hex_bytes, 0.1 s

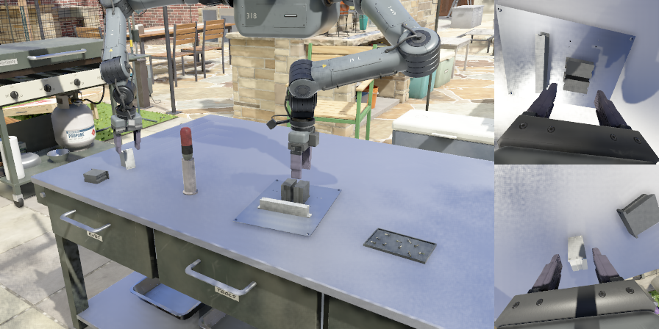R -439 522 1564, -11 98 16, -82 0 -57, 59. L 141 497 1243, -1 100 0, 43 1 90, 71. Base. Camera 601, -1 36 93, 100 3 0

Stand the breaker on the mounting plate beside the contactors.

80580683E7FD8088006058008008008008008003E5800800800
